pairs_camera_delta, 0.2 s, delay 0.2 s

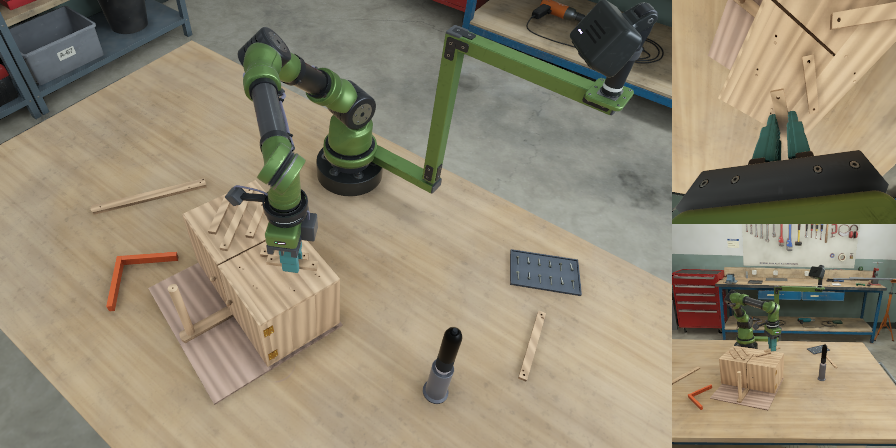R -76 63 947, 1 65 76, 17 -75 64, 14. Camera 1745, 0 -65 -76

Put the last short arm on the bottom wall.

position x=-34 y=+34 z=+10 rotation rx=+0.1 ry=-1.3 rz=-0.8 grip=-14
